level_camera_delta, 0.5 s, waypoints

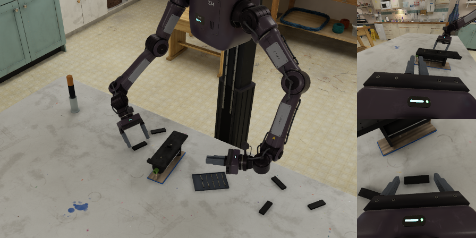R -175 1301 1523, 44 71 -55, -79 0 -62, 93. L 138 1164 1250, -97 10 20, 21 10 97, 10. Base. Camera 1332, 1 61 79, 100 -1 0

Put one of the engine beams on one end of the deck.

R500500500500500500507 L500500500500500500500 B500500500
